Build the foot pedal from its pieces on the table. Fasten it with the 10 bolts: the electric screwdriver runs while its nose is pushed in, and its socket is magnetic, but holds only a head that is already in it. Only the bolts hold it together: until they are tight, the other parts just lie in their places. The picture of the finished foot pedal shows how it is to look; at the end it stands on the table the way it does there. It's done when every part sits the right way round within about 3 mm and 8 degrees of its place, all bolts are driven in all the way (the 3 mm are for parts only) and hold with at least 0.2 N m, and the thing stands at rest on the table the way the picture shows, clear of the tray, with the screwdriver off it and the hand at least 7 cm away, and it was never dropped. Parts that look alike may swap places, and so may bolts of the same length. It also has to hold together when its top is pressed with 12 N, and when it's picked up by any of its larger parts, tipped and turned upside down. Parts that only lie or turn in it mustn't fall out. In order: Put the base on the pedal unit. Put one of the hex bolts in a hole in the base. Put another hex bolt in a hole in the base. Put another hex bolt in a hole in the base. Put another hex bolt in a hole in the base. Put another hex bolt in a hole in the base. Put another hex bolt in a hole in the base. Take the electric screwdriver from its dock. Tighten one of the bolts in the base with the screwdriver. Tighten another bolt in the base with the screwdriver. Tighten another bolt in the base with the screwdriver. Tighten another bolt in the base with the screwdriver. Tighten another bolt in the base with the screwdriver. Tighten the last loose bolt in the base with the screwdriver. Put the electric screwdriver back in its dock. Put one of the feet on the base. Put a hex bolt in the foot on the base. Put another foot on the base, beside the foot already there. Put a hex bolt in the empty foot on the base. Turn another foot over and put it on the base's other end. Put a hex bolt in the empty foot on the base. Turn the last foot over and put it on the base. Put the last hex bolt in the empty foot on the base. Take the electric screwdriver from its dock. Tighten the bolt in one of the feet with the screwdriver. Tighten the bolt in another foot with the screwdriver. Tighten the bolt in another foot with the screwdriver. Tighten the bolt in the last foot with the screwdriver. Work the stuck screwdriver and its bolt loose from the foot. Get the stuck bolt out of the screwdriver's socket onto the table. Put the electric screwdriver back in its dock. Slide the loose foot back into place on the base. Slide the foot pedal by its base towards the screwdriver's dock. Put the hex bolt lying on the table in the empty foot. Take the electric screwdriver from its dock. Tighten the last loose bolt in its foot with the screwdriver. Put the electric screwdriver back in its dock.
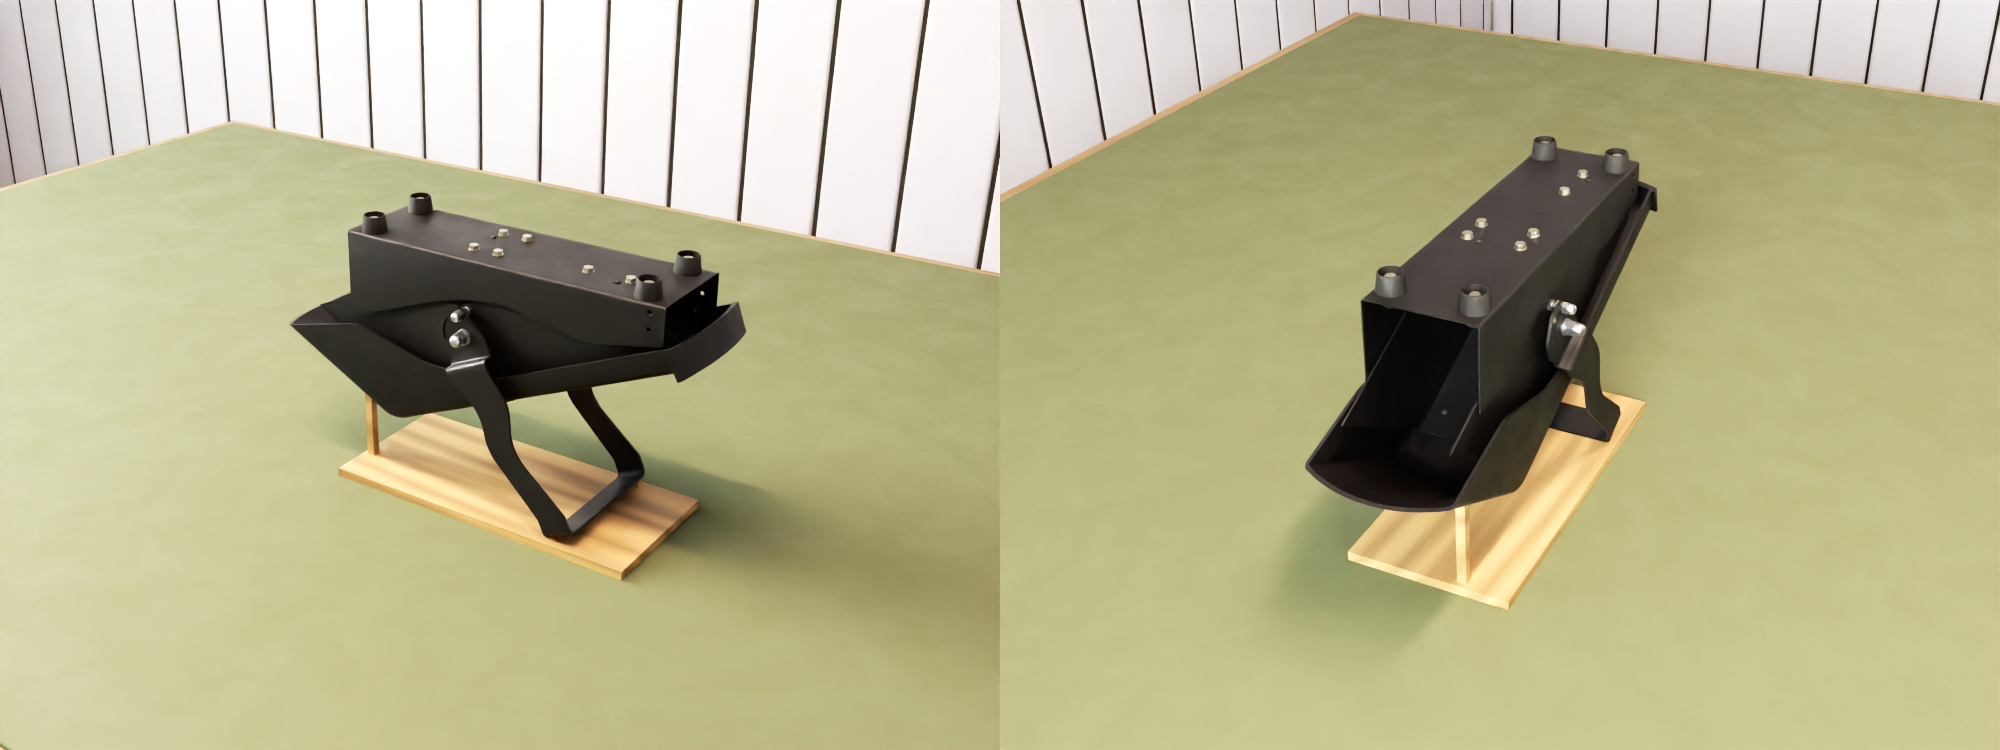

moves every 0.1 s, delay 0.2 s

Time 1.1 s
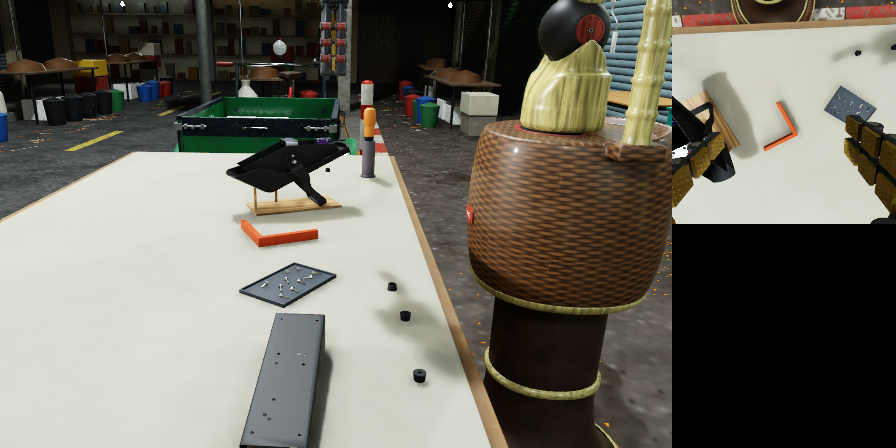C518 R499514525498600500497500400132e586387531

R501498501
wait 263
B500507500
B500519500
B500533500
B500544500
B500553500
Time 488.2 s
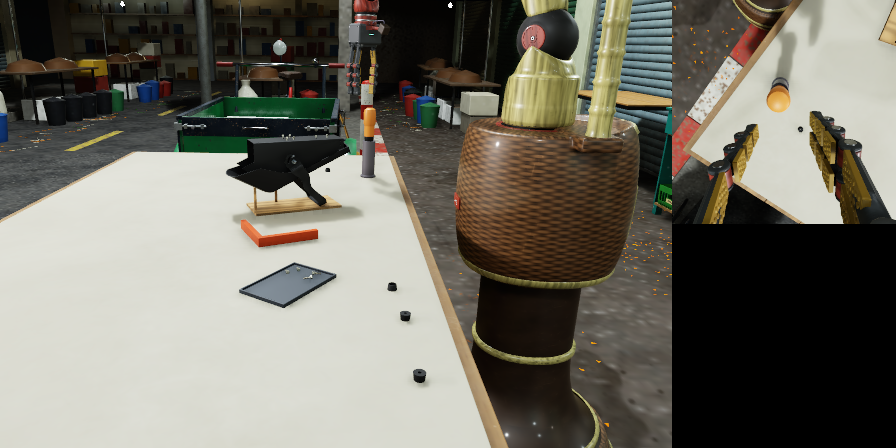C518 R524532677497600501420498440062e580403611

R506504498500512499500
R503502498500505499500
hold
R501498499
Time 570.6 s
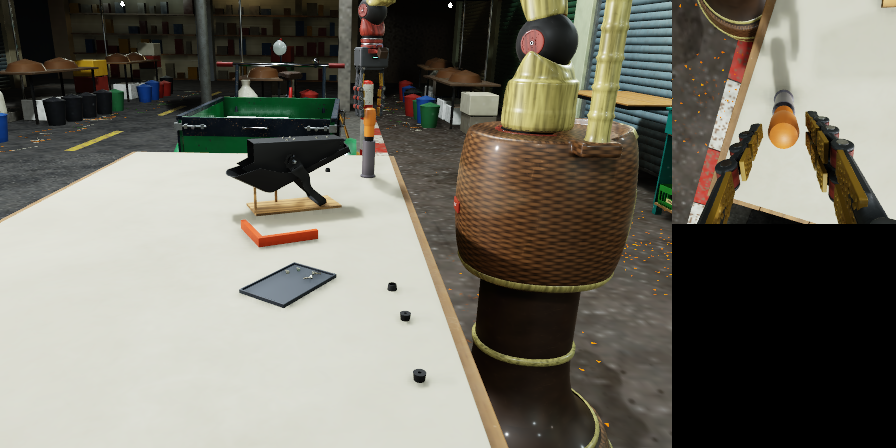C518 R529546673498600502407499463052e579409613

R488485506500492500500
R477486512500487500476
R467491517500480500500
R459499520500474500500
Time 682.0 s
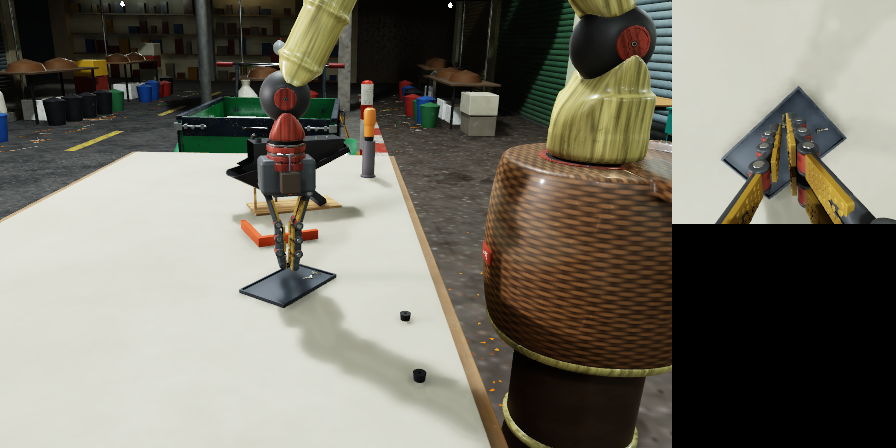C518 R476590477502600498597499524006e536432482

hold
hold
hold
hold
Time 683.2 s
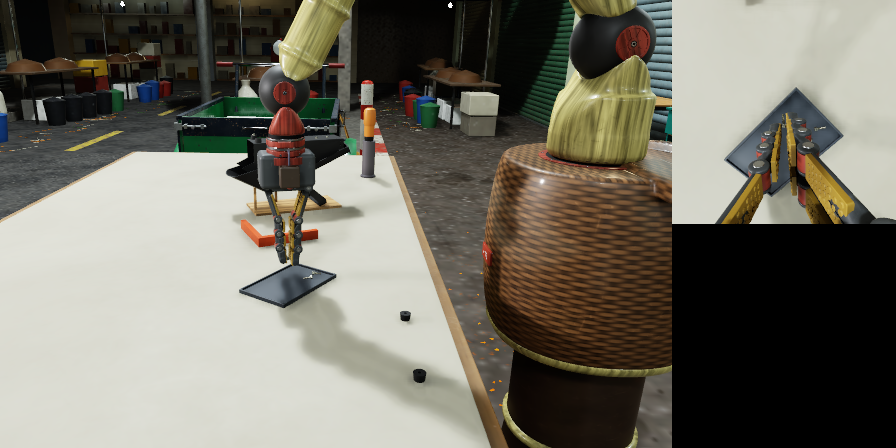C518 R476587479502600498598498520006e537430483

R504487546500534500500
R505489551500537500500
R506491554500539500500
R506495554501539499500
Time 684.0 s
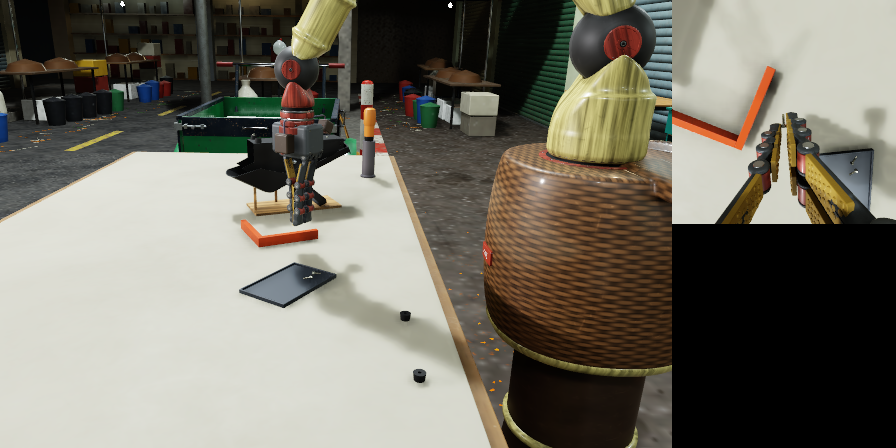C518 R480581517500600497574498433006e542426502

R503509513501511500500
R502506505
hold
R501499500500500500500
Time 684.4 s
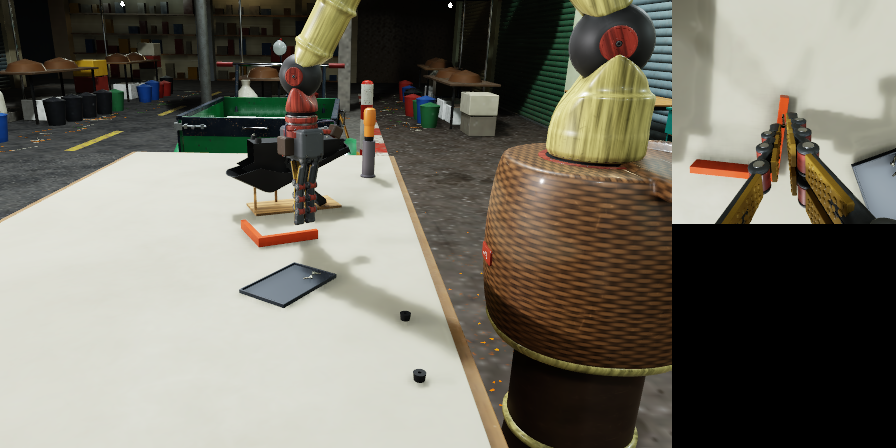C518 R482585527499600497556498417006e541428509

hold
hold
hold
hold
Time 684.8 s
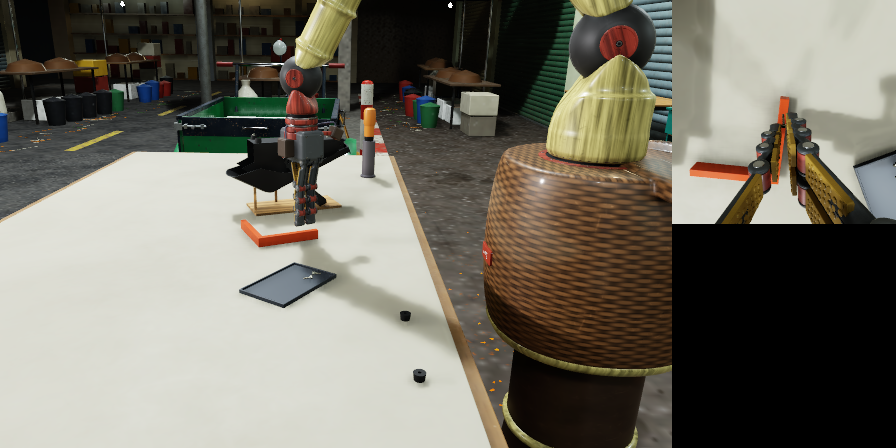C518 R482586527499600497556498417006e540429509

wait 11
R501501500
R501504500500501500500
R501506499
R501507499500502501500
R501506499
R502504500
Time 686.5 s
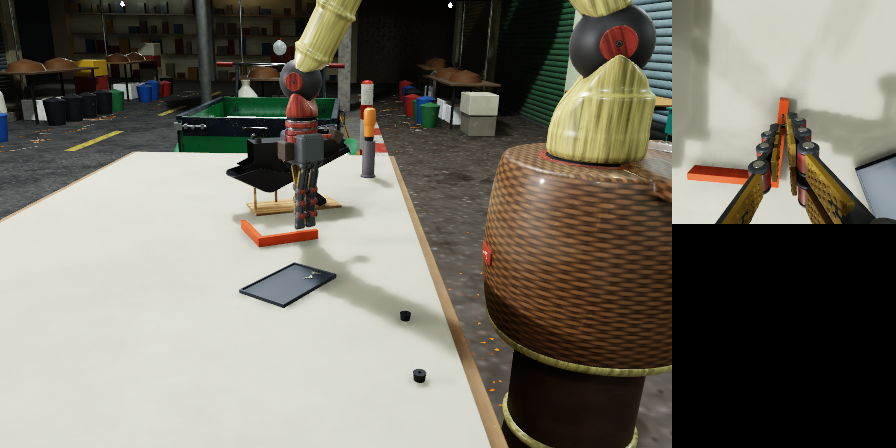C518 R482588527499600497555498417006e539430510

hold
hold
hold
hold
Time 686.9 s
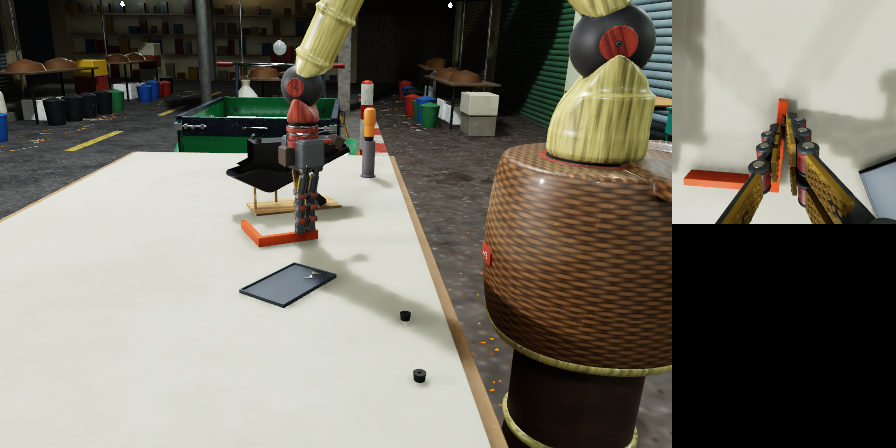C518 R482590527498600497554499416006e539431510

hold
hold
hold
hold
R501499500
R501500499
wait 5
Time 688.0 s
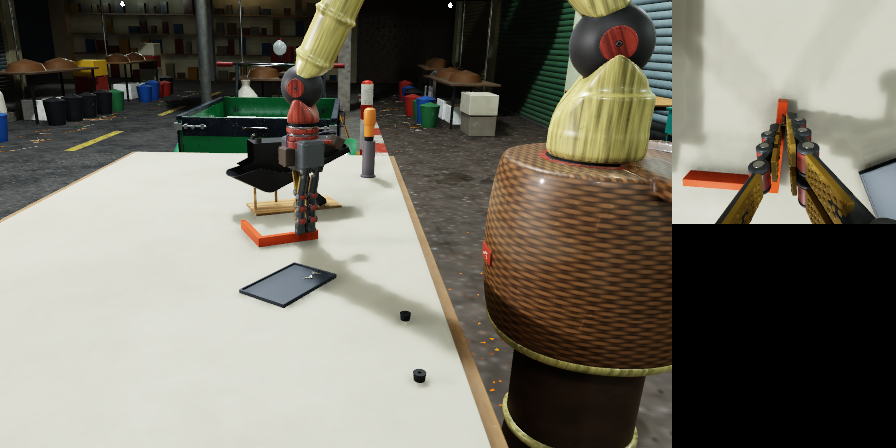C518 R482590526498600497554499416006e539432510

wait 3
R500499500500500500514
R500499500500500500505
hold
R501499500
hold
hold
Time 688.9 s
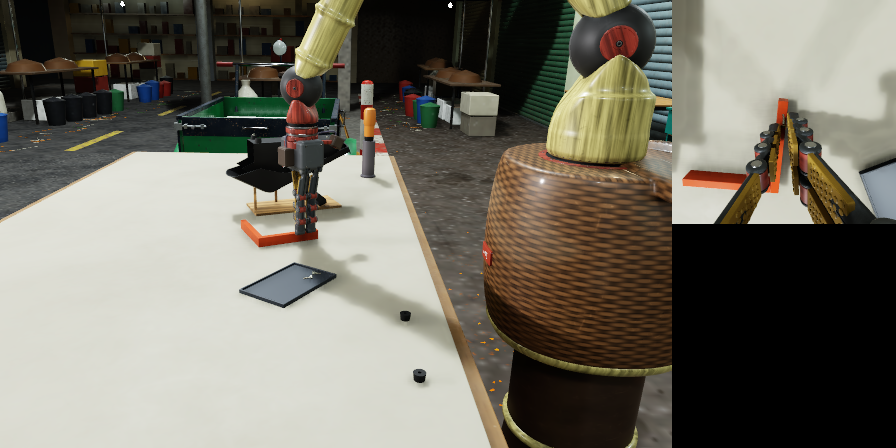C518 R482590526499600498554499416012e538432510

hold
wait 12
R501496500501500499500
R501494500502500497505
R501492500505500492500
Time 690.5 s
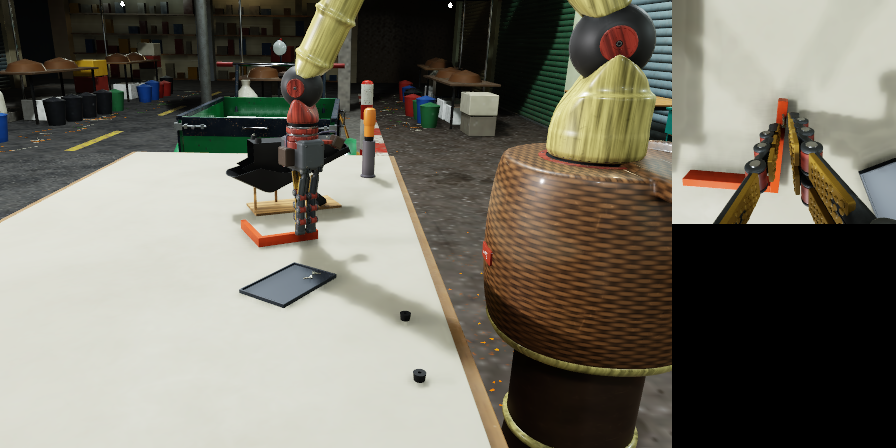C518 R482590526498600497554499416011e538432510

R502492500508499487500
R502493500512499482500
R502495500515499479497
R502496500516499478500
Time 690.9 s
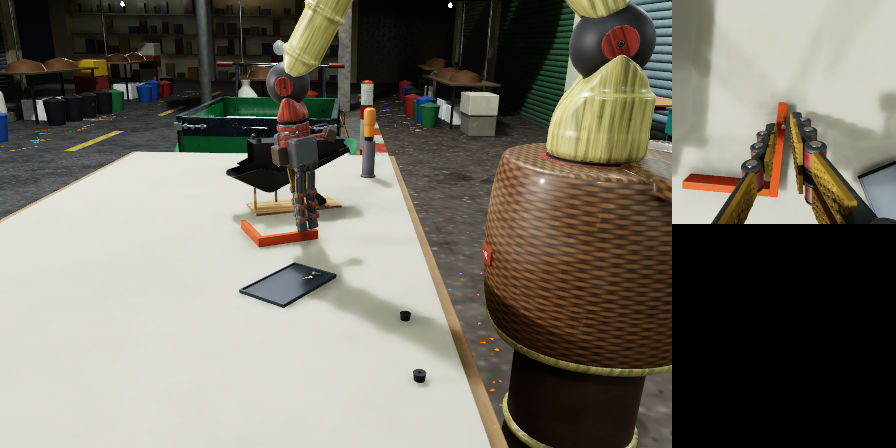C518 R483587527511599505555498416016e536432507

R502496500516499477500
R502497500516500477500
R501498500516500477500
R500500499516500477500
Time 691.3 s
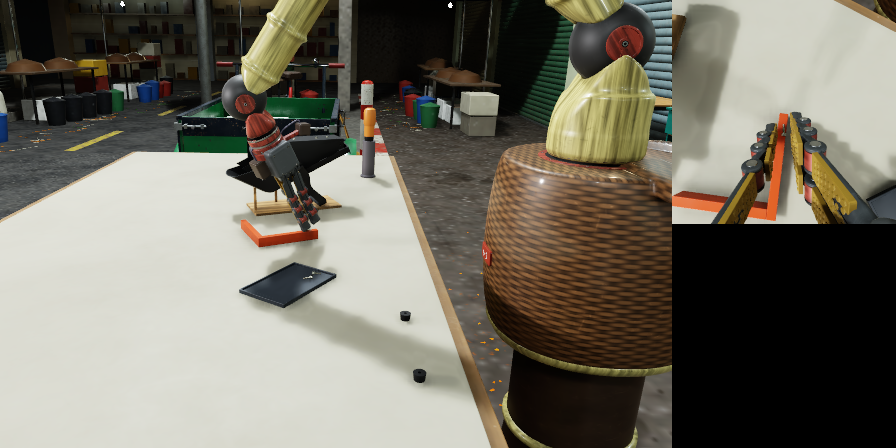C518 R483586527540588525555499417013e525443500

R498501498516500477500
R498503498516500477500
R499503498516499477500
R500503499515499477500
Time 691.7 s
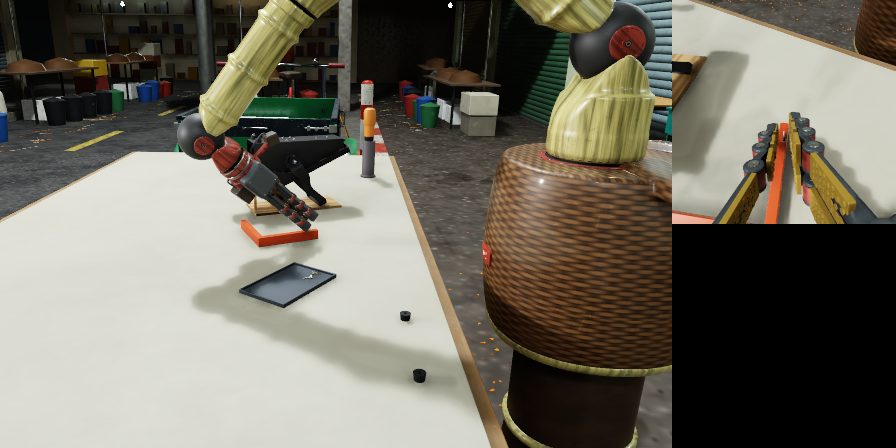C518 R482586526564565541554499416013e512463493

R500504499514500479500
R501505500512500483500
R502504501508500488500
R502502501504499494500
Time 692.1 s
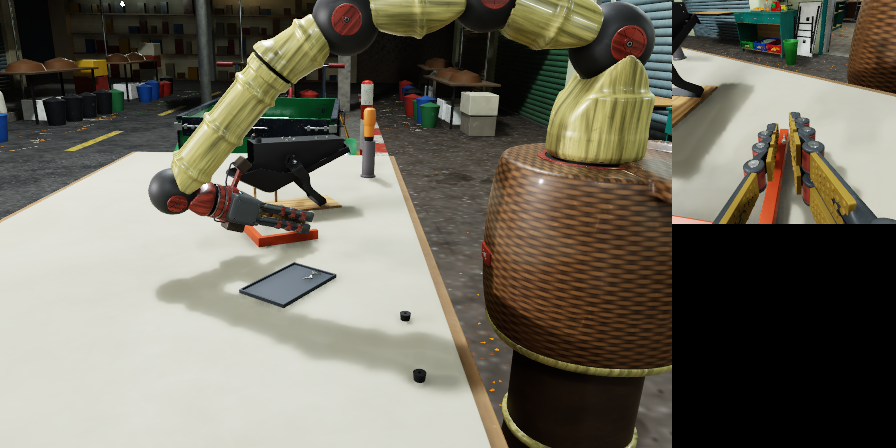C518 R481587526579534551554500416013e505490488

hold
hold
hold
hold
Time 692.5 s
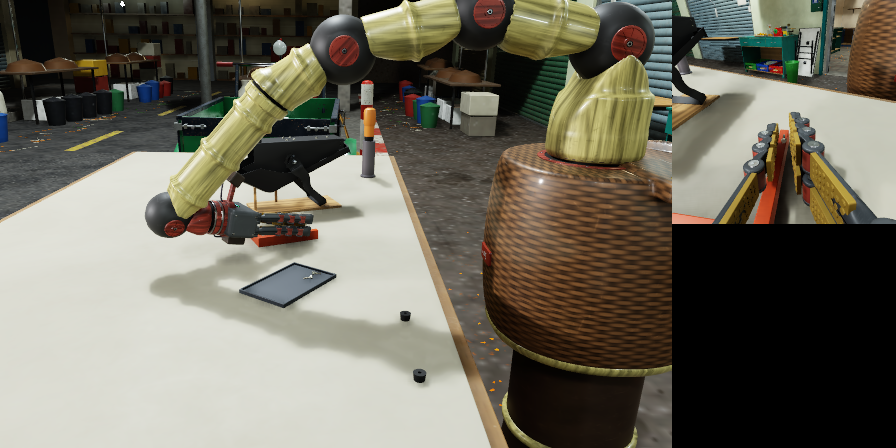C518 R481588526581525553555500416013e504501487

R501498500
hold
hold
hold
hold
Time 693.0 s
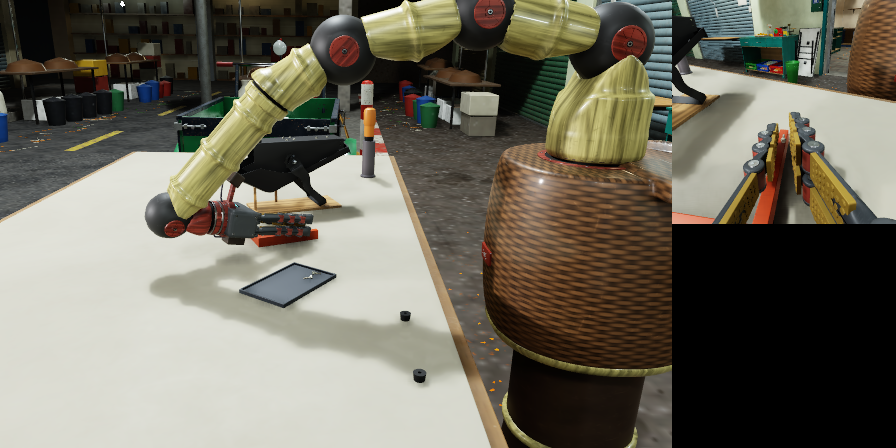C518 R481588525581525553555500416013e504501487

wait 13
R502500502
R502502502
R503503502
R502502502
hold
R501499501
